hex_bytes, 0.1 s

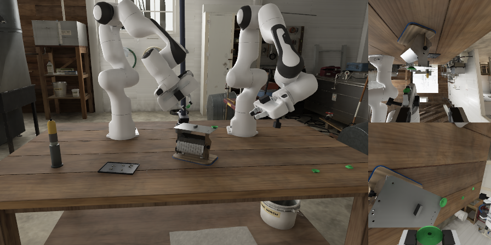R 13 226 1133, 60 80 7, 79 -60 7, 29. L 307 253 1057, -87 49 -8, 9 0 -100, 44. Camera 473, 0 27 96, 100 -1 0

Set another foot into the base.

8687DB839986807805FFF8B583075F8058978016A5
